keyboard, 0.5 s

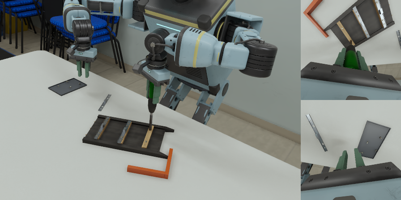R -247 613 1251, 0 100 0, -98 0 19, 22. L 51 540 955, 0 100 0, -53 0 85, 31. Base. Camera 1461, 4 50 87, 100 -8 0

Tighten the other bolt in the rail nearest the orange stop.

L> a1 f3 s1 x31
